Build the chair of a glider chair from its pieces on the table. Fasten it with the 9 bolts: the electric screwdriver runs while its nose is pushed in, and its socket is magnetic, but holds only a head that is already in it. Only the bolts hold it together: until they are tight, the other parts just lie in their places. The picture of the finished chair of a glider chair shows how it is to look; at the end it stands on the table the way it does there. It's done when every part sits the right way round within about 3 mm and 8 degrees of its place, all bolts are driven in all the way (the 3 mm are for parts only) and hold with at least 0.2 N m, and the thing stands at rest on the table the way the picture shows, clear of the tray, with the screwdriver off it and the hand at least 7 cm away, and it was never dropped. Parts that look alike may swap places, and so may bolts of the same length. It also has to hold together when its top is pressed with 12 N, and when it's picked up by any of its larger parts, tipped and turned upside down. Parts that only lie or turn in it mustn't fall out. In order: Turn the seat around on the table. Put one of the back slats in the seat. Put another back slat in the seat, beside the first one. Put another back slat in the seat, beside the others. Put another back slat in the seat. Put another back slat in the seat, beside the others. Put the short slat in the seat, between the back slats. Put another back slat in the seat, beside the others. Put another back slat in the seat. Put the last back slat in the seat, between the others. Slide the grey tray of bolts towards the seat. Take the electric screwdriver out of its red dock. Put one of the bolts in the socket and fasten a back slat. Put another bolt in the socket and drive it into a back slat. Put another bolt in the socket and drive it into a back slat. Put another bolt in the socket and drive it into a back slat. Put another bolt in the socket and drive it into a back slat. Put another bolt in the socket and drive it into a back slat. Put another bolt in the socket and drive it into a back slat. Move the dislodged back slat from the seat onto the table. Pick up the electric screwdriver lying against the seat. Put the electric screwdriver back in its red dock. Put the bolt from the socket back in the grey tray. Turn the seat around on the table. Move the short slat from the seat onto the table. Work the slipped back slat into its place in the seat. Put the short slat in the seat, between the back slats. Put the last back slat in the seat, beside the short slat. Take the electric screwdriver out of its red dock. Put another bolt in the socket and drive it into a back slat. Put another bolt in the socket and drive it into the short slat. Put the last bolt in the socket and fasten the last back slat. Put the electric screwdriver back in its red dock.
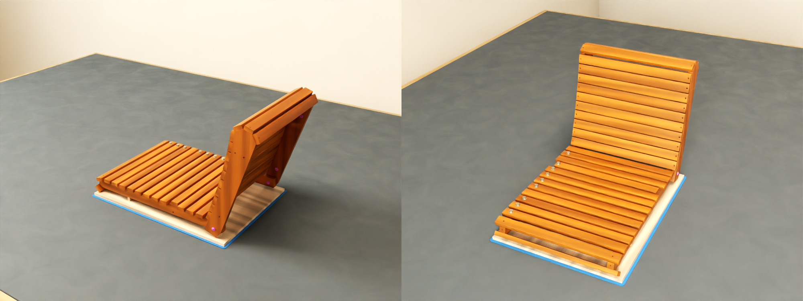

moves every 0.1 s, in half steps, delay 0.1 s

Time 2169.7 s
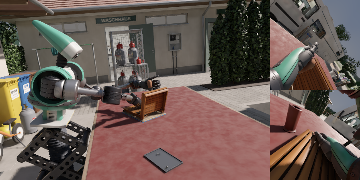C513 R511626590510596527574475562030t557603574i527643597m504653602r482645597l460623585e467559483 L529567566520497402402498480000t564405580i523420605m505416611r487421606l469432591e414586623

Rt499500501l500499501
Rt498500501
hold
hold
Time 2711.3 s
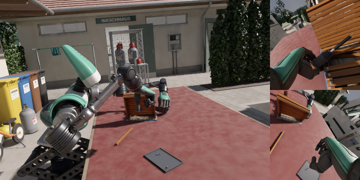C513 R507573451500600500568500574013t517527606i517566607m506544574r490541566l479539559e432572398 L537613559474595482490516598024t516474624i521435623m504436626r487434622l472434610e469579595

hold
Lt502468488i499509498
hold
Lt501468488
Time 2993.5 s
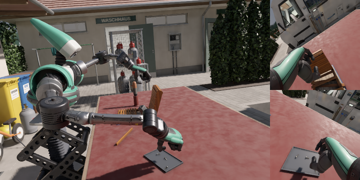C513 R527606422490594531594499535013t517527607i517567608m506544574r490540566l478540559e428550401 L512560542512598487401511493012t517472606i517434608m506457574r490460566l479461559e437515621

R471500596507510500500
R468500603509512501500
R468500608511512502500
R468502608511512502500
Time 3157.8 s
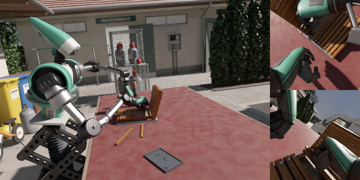C513 R511610569534586537573450547000t521544580i518541622m506543574r490540566l478538560e435597467 L471603593442581510421441518012t517472606i517434608m506457574r490460566l479461559e413532643

hold
hold
hold
Ri500496498
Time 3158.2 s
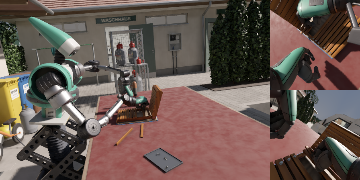C513 R511610569534586537573451547000t521544580i518542622m506543574r490540566l478538560e435597467 L471603593442581510421441518012t517472606i517434608m506457574r490460566l479461559e413532643

Ri501495498
hold
Ri501494497
hold
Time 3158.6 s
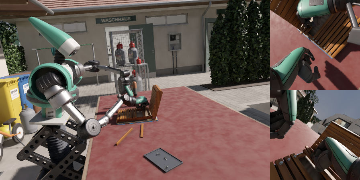C513 R511610569534586537573451547000t521544580i518541622m506543574r490540566l478538560e435597467 L471602593442581510421441518012t517472606i517434608m506457574r490460566l479461559e413532643

hold
hold
Ri500494497
hold
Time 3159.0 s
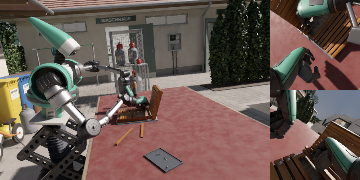C513 R511610569535586537573450546000t521544580i520541621m506543574r490540566l478538560e435597467 L471603593442581510421441518012t517472606i517434608m506457574r490460566l479461559e413532643

Ri501493497
hold
hold
Ri502494497
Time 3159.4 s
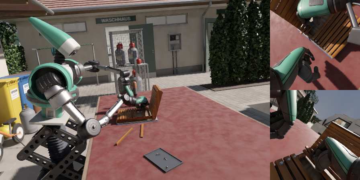C513 R511610569534586537573451547000t521544580i518540622m506543574r490540566l478538560e435597467 L471603593442581510421441518012t517472606i517434608m506457574r490460566l479461559e413532643

Ri501495497
hold
Ri500497498
hold
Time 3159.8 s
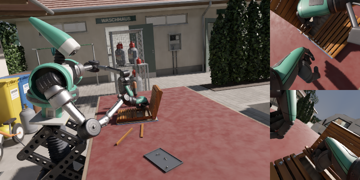C513 R511610569534586537573451547000t521544580i519541622m506543574r490540566l478538560e435597467 L471603593442581510421441518012t517472606i517434608m506457574r490460566l479461559e413532643

Ri500496498
hold
hold
Ri501495498
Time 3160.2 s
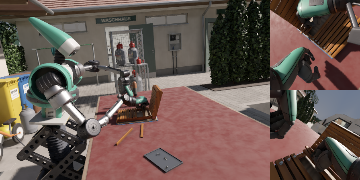C513 R511610569534586537573451547000t521544580i518541622m506543574r490540566l478538560e435597467 L471602593442581510421441518012t517472606i517434608m506457574r490460566l479461559e413532643

hold
hold
R499506502
R499494502i500496498
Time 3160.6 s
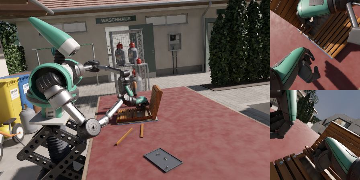C513 R511610569534586537573451547000t521544580i519541622m506543574r490540566l478538560e435597467 L471602593442581510421441518012t517472606i517434608m506457574r490460566l479461559e413532643

R499476497496496499500i500497498
R500460486487490494500i500498498
R501454472475484491500i498503501 L504498498499498497500t500499500i500501500
R504464462463478488500i498508504 L518498495495494490500t501496499i501504499m500500499r500500499
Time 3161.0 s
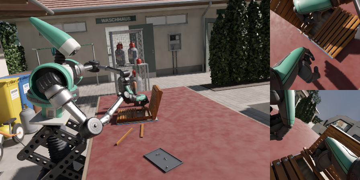C513 R511605568535588533570452552000t521544580i519538620m506543574r490540566l478538560e438595466 L471603593442581510421441518012t517472606i517434608m506457574r490460566l479461559e413532643

R505474456457474486500i498508504 L534500491490488482500t501492497i502507497m500500497r500500497l500500497
R503478452452472485500i499505502 L551502488484484473500t501489496i502510496l501500497
R503478452450470484500 L563504484481480466500t499502501i499498501m500500501r500500501l500500501
R504478450450470484500 L574504482477474459500t499505502m500500503l500500502
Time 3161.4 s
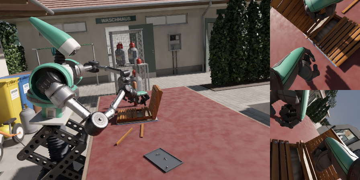C513 R512600558540591512555466576000t521544580i517547624m506543574r490540566l478538560e447587458 L479603591454589499412454516000t518464604i519442605m506457571r490460563l479461557e412533643

R505480453454472487500 L581506479475470455500m500500502
R502484456458474487500 L581506479475470455500t500503501m500500501l500500501
R502486461460476488500e527456477 L575506480475474457500e500512500
R502488463464480489500 L567506482477478461500
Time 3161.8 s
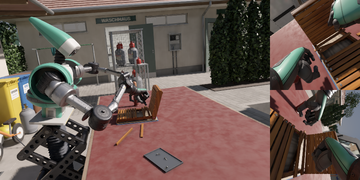C513 R513596548549587493536488593000t521544580i518546624m506543574r490540566l478538560e454577452 L496605586483596478402483503009t517470606i518435608m506457574r490460566l478461559e411536644

R502488468471482490500 L559506483481480466500
R500492474474486492500 L549510487485482471500
R503490478478488493500 L540512490488486478500
R501494484483490496500 L528518494
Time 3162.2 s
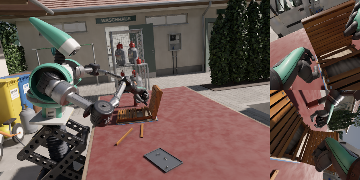C513 R513593541556581481525505597000t521544580i518546624m506543574r490540566l478538560e458571448 L509606582507594465400504491010t517471606i518435608m506457574r490460566l478461560e412539643

R500494488489494498500 L518518498497496493500
R499498494494496498500
hold
R498500499500500500500
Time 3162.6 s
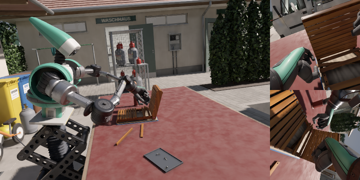C513 R514593539559578478520512597000t521544580i518546624m506543574r490540566l478538560e459569447 L512609582511592464401508488010t517471606i518435608m506457574r490460566l478461560e414542642

R500498500
hold
hold
hold
hold
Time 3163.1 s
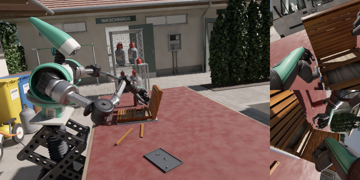C513 R514593539558578478521511597000t521544580i518546624m506543574r490540566l478538560e459569447 L512609582512592464401508488010t517471606i518435608m506457574r490460566l478461560e414542642

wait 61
L500504500
L501508498
L499512497
L501510496
L501510496
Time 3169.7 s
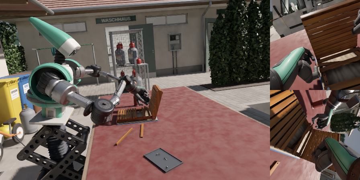C513 R514593539558578478521511597000t521544580i518546624m506543574r490540566l478538560e459569447 L512610581511592464401508488010t517471606i518435608m506457574r490460566l478461560e414542642

L502508497497500501500
L501506498
L500504500500500500500
L498504499
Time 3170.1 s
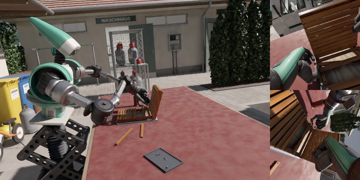C513 R514593539558578478521511597000t521544580i518546624m506543574r490540566l478538560e459569447 L512612581511592463401507488010t517471606i518435608m506457574r490460566l478461560e415543641

hold
L500500500
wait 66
Lt500498500i500502500
Lt500495500i500505500
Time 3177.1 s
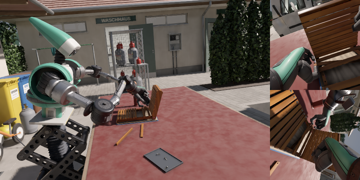C513 R514593539558578478521511597000t521544580i518546624m506543574r490540566l478538560e459569447 L512613581511592463401507488009t517470606i518435608m506457574r490460566l478461560e415543641

hold
Li500505500
Li500505500
Lt500504500i500505500
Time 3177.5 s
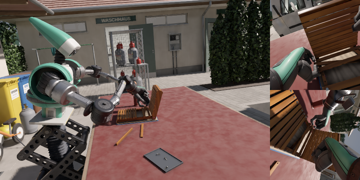C513 R514593539558578478521511597000t521544580i518546624m506543574r490540566l478538560e459569447 L512613581511592463401507488003t517466607i518441608m506457574r490460566l478461560e415543641

Lt500502499i500501499
Lt500498498i500501498m500500499r500500499l500500499
Lt501494498i501504498m500500497r500500497l501500497
hold
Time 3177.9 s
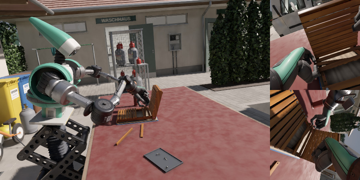C513 R514593539558578478521511597000t521544580i518546624m506543574r490540566l478538560e459569447 L512613581511592463401507488003t517467606i518442607m507457574r490460565l478461559e415543641

Li501505498m500500497r500500497l501499497
Lm500500497r500500497l501499497
Lm500500497
Lm500500497r500500497l500500498
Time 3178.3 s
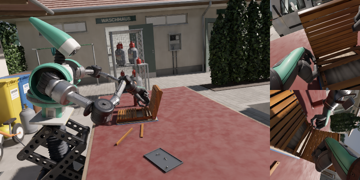C513 R514593539558578478521511597000t521544580i518546624m506543574r490540566l478538560e459569447 L512613581511592463401507488002t518467607i519443608m507457570r491460561l479460555e415543641

Lm500500497r499500497l500500498
Lm500500497l500500498
Lm500500497r500499498l500499498
Lm500500497r500499498
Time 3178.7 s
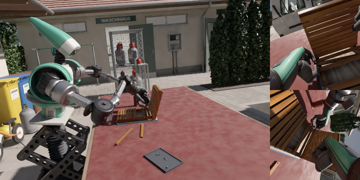C513 R514593539558578478521511597000t521544580i518546624m506543574r490540566l478538560e459569447 L512613581511592463401507488002t518467607i519443608m507456566r490460558l479460553e415543641

Lm500499498l500499499
Lm500499498r500499499l500499499
Lm500499499
L501500503r500498499
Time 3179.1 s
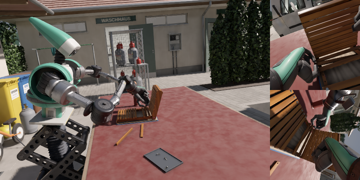C513 R514593539558578478521511597000t521544580i518546624m506543574r490540566l478538560e459569447 L512613581511592463401507488003t518467607i519443608m507456563r490459557l478458551e415543641

L499498504503500499500
L500498507504500501500t500496497
L502498508506500502500
L502498508506500502500
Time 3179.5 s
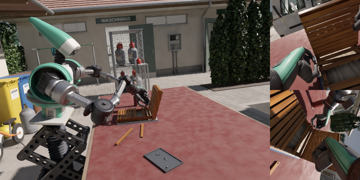C513 R514593539558578478521511597000t521544580i518546624m506543574r490540566l478538560e459569447 L512612582511593465401508488003t518467607i519443608m507455563r490457556l478458551e415543641

L501496510506498502500
L501496510504498501500
L502498508504500501500
L502498508504500501500
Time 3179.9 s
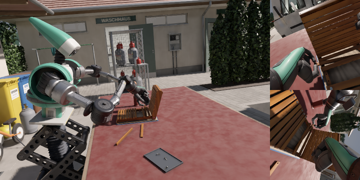C513 R514593539558578478521511597000t521544580i518546624m506543574r490540566l478538560e459569447 L512612584511594469401507488003t518467606i519443608m507455563r490457556l478458551e415542641

L501498506504500501500
L502498504t500496498
hold
hold
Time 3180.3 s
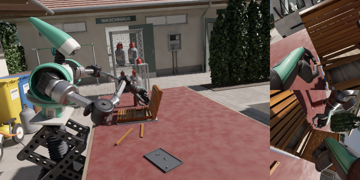C513 R514593539558578478521511597000t521544580i518546624m506543574r490540566l478538560e459569447 L513612585510595471401507488003t518466606i519442608m507455563r490457556l478458551e415542641

hold
hold
hold
hold
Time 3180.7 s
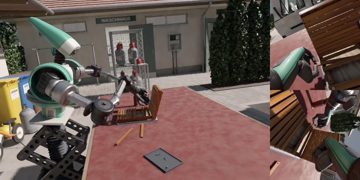C513 R514593539558578478521511597000t521544580i518546624m506543574r490540566l478538560e459569447 L513612585510595471401507489003t517466606i519442608m507455563r490457556l478458551e415542641

hold
hold
hold
hold
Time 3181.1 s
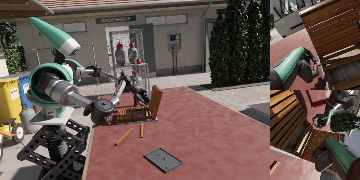C513 R514593539558578478521511597000t521544580i518546624m506543574r490540566l478538560e459569447 L513612585510595471401507489003t517466606i519442608m507455563r490457556l478458551e415542641

hold
hold
hold
hold
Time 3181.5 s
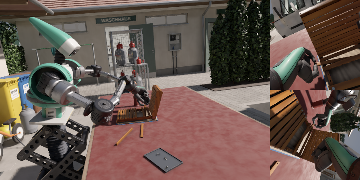C513 R514593539558578478521511597000t521544580i518546624m506543574r490540566l478538560e459569447 L513612585510595471401507489003t517466606i519442608m507455563r490457556l478458551e415542641

hold
hold
Li501506496
hold
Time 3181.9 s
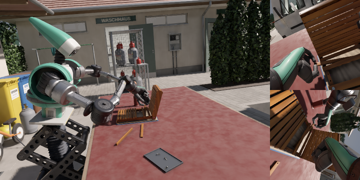C513 R514593539558578478521511597000t521544580i518546624m506543574r490540566l478538560e459569447 L513612585510595471401507489003t517466606i519442608m507455563r490457556l478458551e415542641

hold
Li501505497
hold
hold
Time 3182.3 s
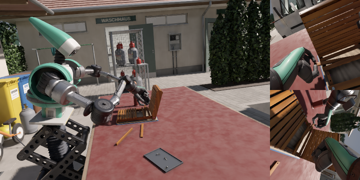C513 R514593539558578478521511597000t521544580i518546624m506543574r490540566l478538560e459569447 L513612585510595471401507489003t517467606i518443608m507455563r490457556l478458551e415542641

hold
hold
hold
hold
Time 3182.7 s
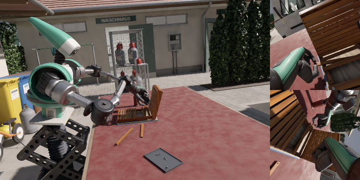C513 R514593539558578478521511597000t521544580i518546624m506543574r490540566l478538560e459569447 L513612585510595471401507489003t517467606i519442608m507455563r490457556l478458551e415542641

hold
hold
Lt500497498
hold
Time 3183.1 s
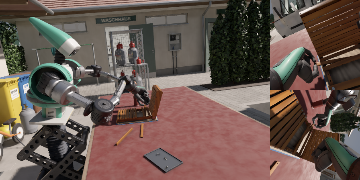C513 R514593539558578478521511597000t521544580i518546624m506543574r490540566l478538560e459569447 L513612585510595471401507489003t517467606i519442608m507455563r490457556l478458551e415542641

Li501506496
hold
hold
hold
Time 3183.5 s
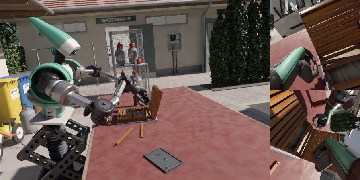C513 R514593539558578478521511597000t521544580i518546624m506543574r490540566l478538560e459569447 L513612585510595471401507489003t517467606i518443608m507455563r490457556l478458551e415542641

hold
hold
hold
hold
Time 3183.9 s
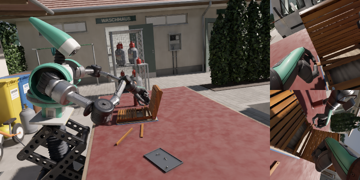C513 R514593539558578478521511597000t521544580i518546624m506543574r490540566l478538560e459569447 L513612585510595471401507489003t517467606i518443608m507455563r490457556l478458551e415542641

hold
hold
hold
hold
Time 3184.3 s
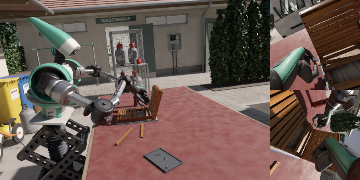C513 R514593539558578478521511597000t521544580i518546624m506543574r490540566l478538560e459569447 L513612585510595471401507489003t517467606i518443608m507455563r490457556l478458551e415542641

hold
hold
hold
hold
